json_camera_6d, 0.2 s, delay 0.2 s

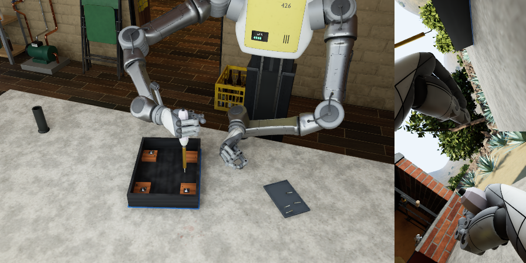R 31 -35 998, 100 -4 -2, 0 56 -83, 0, tips 23 66 114, 22 45 69, 6 44 69, -11 40 64. L 154 125 1162, 44 72 -54, 88 -22 43, 0, tips 19 -47 122, 20 -55 123, 7 -48 70, -11 -45 62. Base. Camera 863, 0 -81 -59
{"right": {"position": [0.031, -0.035, 0.998], "rotation": [-0.043, -0.825, -0.563, 0.004, 0.563, -0.826], "gripper": 0.000, "thumb": [0.023, 0.066, 0.114], "index": [0.022, 0.045, 0.069], "middle": [0.006, 0.044, 0.069], "ring": [-0.011, 0.040, 0.064]}, "left": {"position": [0.154, 0.125, 1.162], "rotation": [-0.186, 0.661, 0.727, 0.877, -0.222, 0.426], "gripper": 0.000, "thumb": [0.019, -0.047, 0.122], "index": [0.020, -0.055, 0.123], "middle": [0.007, -0.048, 0.070], "ring": [-0.011, -0.045, 0.062]}, "base": [0.000, 0.000, 0.000]}

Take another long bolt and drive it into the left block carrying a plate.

{"right": {"position": [-0.064, -0.011, 0.992], "rotation": [-0.034, -0.832, -0.554, -0.138, 0.553, -0.822], "gripper": 0.000, "thumb": [0.024, 0.069, 0.112], "index": [0.022, 0.051, 0.062], "middle": [0.006, 0.047, 0.066], "ring": [-0.011, 0.047, 0.058]}, "left": {"position": [0.154, 0.124, 1.162], "rotation": [-0.187, 0.661, 0.727, 0.877, -0.222, 0.427], "gripper": 0.000, "thumb": [0.021, -0.065, 0.113], "index": [0.024, -0.038, 0.112], "middle": [0.007, -0.048, 0.070], "ring": [-0.011, -0.046, 0.061]}, "base": [0.000, 0.000, 0.000]}
